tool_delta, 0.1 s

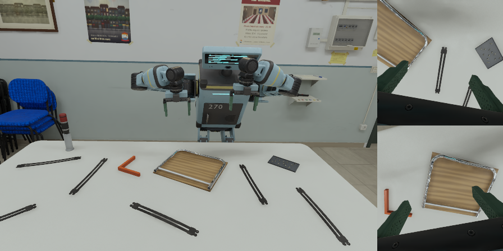R -49 383 1090, 6 100 2, 100 -6 1, 110. L 278 329 1036, 0 100 0, 100 0 2, 110. Base. Camera 654, 1 38 92, 100 -2 0

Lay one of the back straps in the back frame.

R497501498505499499500 L500500500500500500500
